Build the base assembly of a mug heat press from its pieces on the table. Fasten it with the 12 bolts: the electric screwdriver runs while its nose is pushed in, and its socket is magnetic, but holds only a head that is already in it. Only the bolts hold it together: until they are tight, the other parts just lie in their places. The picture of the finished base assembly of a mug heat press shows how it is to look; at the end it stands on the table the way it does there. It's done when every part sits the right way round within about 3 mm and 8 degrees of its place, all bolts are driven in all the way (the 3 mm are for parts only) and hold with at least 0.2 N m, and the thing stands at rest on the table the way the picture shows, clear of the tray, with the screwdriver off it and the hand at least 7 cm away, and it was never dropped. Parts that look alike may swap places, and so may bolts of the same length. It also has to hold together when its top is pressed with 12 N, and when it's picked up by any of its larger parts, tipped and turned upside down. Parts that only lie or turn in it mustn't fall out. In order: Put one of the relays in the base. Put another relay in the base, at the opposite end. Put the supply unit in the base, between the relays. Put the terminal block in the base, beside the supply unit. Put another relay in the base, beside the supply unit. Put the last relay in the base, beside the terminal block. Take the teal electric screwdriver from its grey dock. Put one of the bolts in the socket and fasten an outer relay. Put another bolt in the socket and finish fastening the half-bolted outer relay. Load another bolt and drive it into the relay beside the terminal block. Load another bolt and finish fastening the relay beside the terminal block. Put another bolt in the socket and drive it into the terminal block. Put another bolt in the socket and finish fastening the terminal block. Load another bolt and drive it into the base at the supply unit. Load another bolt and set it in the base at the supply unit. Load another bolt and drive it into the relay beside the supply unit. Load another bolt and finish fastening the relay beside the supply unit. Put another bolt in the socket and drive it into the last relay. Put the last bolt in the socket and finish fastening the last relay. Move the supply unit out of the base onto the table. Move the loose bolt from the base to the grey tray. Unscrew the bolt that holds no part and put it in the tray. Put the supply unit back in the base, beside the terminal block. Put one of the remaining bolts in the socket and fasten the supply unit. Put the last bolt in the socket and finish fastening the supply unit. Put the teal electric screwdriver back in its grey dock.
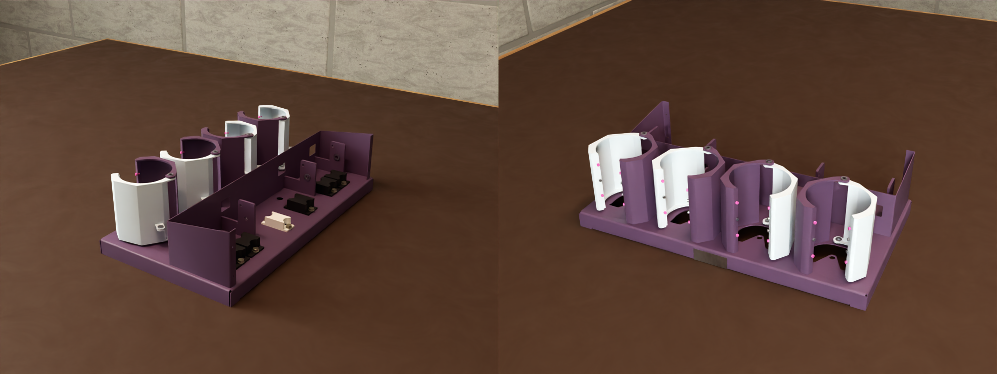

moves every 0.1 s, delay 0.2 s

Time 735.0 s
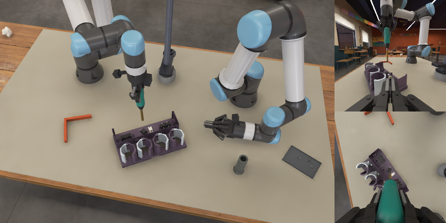C554 R476741443501600501527499596036 L545780435402500519519500598002

R553486494
R553486493
R553486493
R553486494
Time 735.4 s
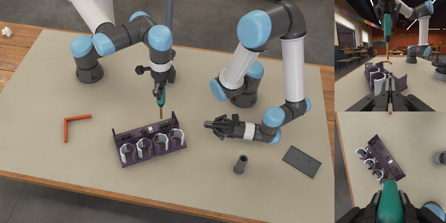C554 R498734441499600501527499596036 L545780435402500519519500598002

R553486494
R552486493
R552486493500500500500
R548488494
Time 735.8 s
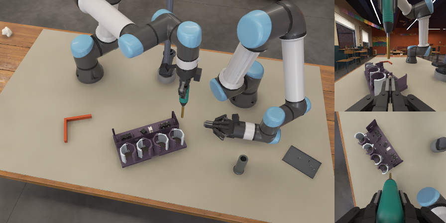C554 R521728438500600501527499596036 L545780435402500519519500598002

R539498496
R529508497
R515514498
R504512499
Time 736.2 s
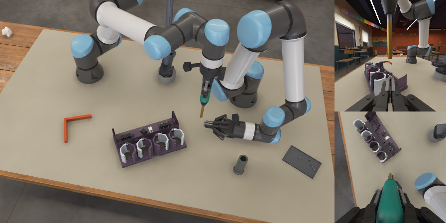C554 R540726436499600501527500596036 L545780435402500519519500598002

R500506500
hold
hold
hold
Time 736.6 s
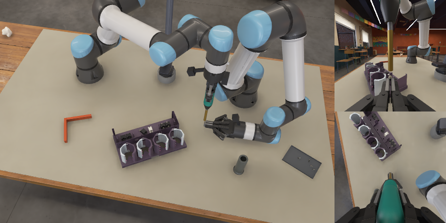C554 R542730435499600501527499596036 L545780435402500519519500598002

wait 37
R500501500
R501505500
R502506500500500499500
R501504500
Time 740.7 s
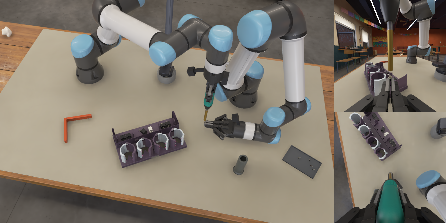C554 R542730435499600501527499596036 L545780435402500519519500598002

R500501500
R500501500
R501501500
R501501500
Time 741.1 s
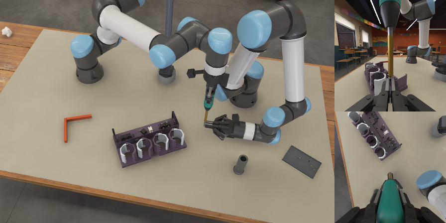C554 R543733435500600501527499596036 L545780435402500519519500598002

R501501500
R502501500
hold
R502501500 L500499500500500500500
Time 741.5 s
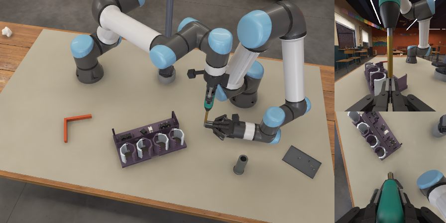C554 R543733435500600500527500596036 L545780435402500519519500598002

hold
R500500500
hold
hold
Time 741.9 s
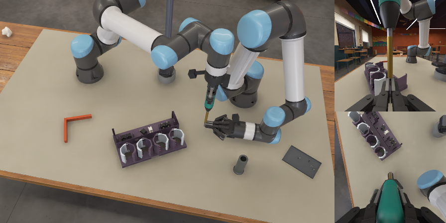C554 R544733435499600501527500596036 L545780435402500519519500598002

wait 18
R500498501
R500497501 L499499500500500500508
R501497500
R502497500 L499501500500500501500
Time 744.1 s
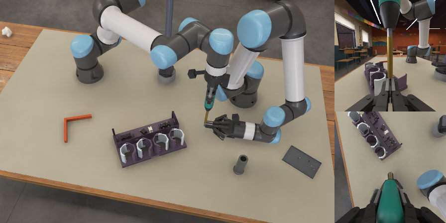C554 R543733435500600500527500596036 L545780435402500519519500598002

R501498499
R501500499
R501501500
R500502500
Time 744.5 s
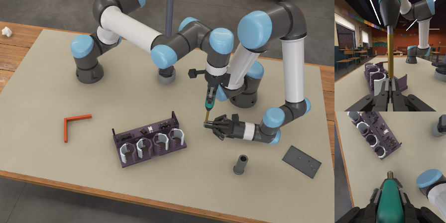C554 R544733435500600501527499596036 L545780435402499519519500598003

hold
R499500500
R499499500
R498499500500503500500
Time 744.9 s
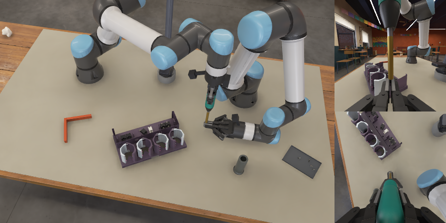C554 R544734435500600501527499596036 L545781435402499519519500598003

R498500500500512500500
R498501501500522500500
R499501500500533500500
R500501499501541500500
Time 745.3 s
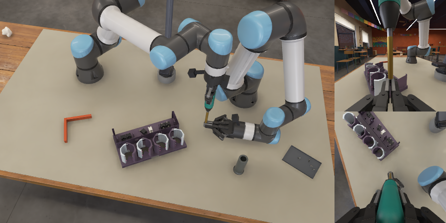C554 R543734435501600501539499592036 L545781435402499519519500598003

R500501499501544500500
R501501500500544500500
R500501501500543500500
R500501501500540500500
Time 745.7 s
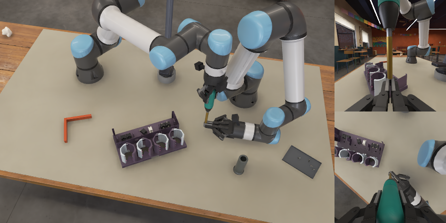C554 R543734435501600501585499553036 L545781435402499519519500598003

R499500501500527500500
R499501501501507500500
R499501500501481500500
R500501499500462500500
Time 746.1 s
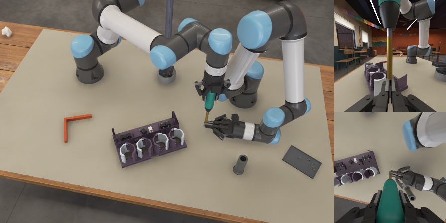C554 R543734435500600500600500508036 L545781435402499519519500598003

R501501499500454500500
R501500500500453500500
R501500500500452500500
R501500501500455500500
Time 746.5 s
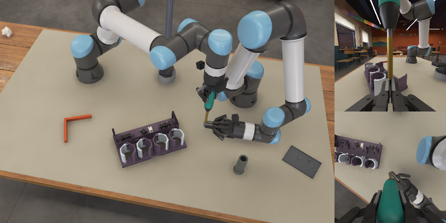C554 R543734435500600501580499560036 L545781435402499519519500598003

R500500501500464500500
R500498501500476500500
R500495500500488500500
R500491500
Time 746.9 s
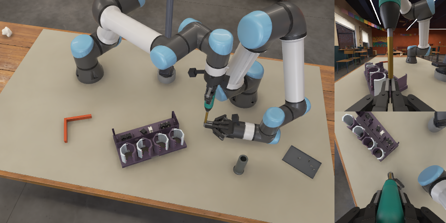C554 R543734435500600501533499595036 L545781435402499519519500598003

R500488500
R500490500
R500494500
hold
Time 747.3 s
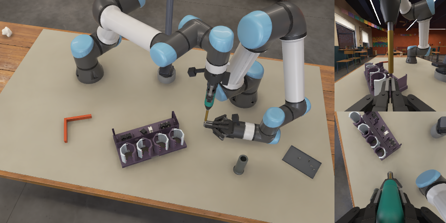C554 R543730435500600501527499596036 L545780435402499519519500598003

hold
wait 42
R500500500
R500505499
R500508499
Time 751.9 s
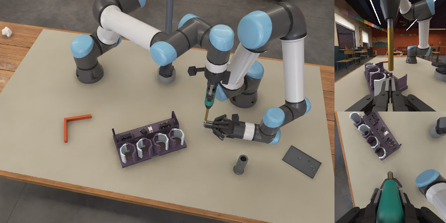C554 R543730435500600501527499596036 L545780435402499519519500598003

R500507499
R500504499500503499500
R499503500500512499500
R500503500500521500500
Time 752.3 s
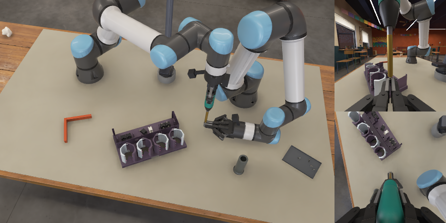C554 R543733435500600501527499596036 L545780435402499519519500598003

R500501500500527500500
R500501499500531500500
R500501500500533500500
R501501500500534500500
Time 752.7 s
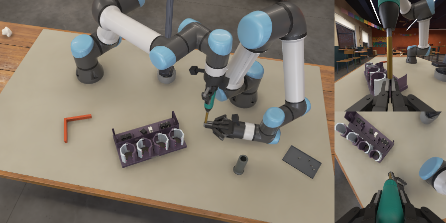C554 R543734435501600501557499582036 L545781435402499519519500598003

R501501501500533500500
R500501501501533500500
R499501501500533500500
R499501500500530500500
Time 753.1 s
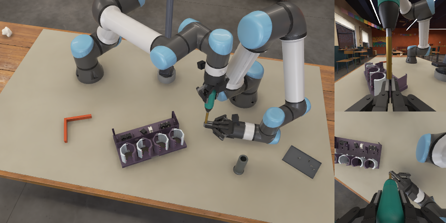C554 R543734435500600500590500544036 L545781435402499519519500598003

R499501500500521500500
R499501499500508500500
R500501499500487500500
R501501499500471500500
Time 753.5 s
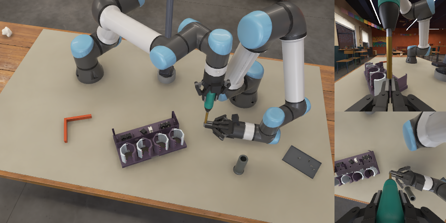C554 R543734435500600500600500508036 L545781435402499519519500598003

R501501500500465500500
R501500501500464500500
R500500501500464500500
R500501501500463500500
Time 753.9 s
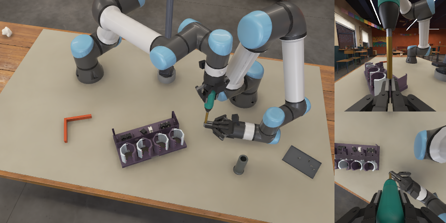C554 R543734435500600501589499546036 L545781435402499519519500598003

R500501500500463500500
R500501499500466500500
R500500499500471500500
R500498500500478499500
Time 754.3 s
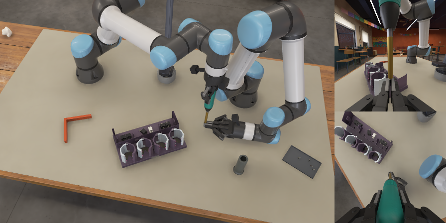C554 R543734435500600501551499586036 L545781435402499519519500598003

R500495500500488499500
R500491500
R500489500
R500489500
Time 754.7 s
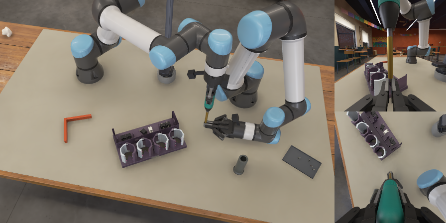C554 R543733435501600501527499596036 L545780435402499519519500598004

hold
hold
hold
hold
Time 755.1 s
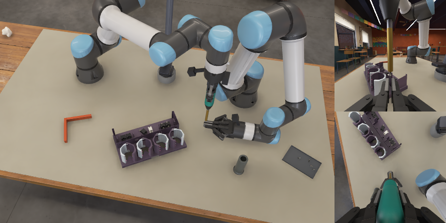C554 R543730435501600501527499596036 L545780435402499519519500598004

hold
hold
hold
hold
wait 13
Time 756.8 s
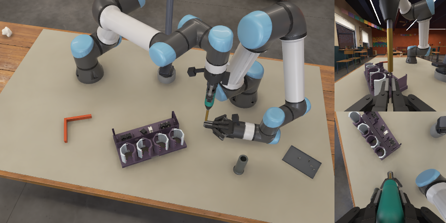C554 R543730435501600501527499596036 L545780435402499519519500598004

hold
hold
hold
hold
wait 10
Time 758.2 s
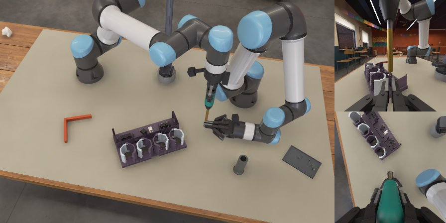C554 R543730435501600501527499596036 L545780435402499519519500598004

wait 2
R498498500 L504500499500500500506
R490495500 L513500497
R480494501 L524500495500500498500
R465499502 L534503493501500493500
R454507502 L541506492501500486500
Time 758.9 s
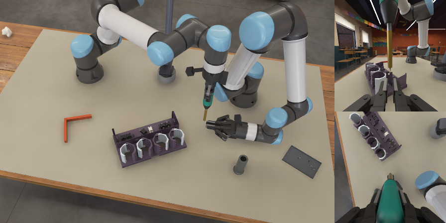C554 R540729435501600501527499596036 L549781434402499519519500598010

R450509502 L546509490502500480500
R449509502 L550510489503500476500
R448509501 L552510488503500474500
R448509501 L552510488502499473500
